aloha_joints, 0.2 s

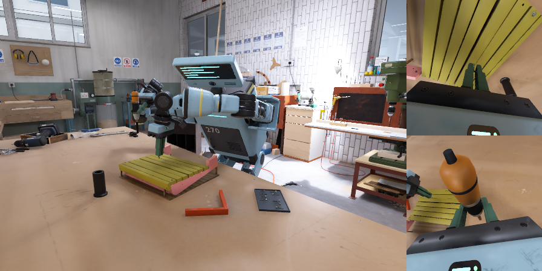R joints 107 57 -36 135 -117 93 50, 518 -244 1022, 80 18 -57, 22 -98 1, 35. L joints 138 13 -94 65 -75 85 153, 634 44 886, 4 -15 -99, 98 20 1, 6. Torso joints 266. Base. Camera 1240 719 1153, -78 -59 -22, -60 80 0
[2.400, 0.224, -1.645, 1.127, -1.318, 1.488, 2.672, 0.05, 1.866, 0.992, -0.624, 2.360, -2.050, 1.632, 0.870, 0.32, 0.266, 0.000, 0.000, 0.000]

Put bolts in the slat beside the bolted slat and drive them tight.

[2.365, 0.157, -1.612, 1.074, -1.301, 1.362, 2.666, 0.00, 1.861, 0.995, -0.624, 2.361, -2.052, 1.627, 0.870, 0.00, 0.267, 0.000, 0.000, 0.000]
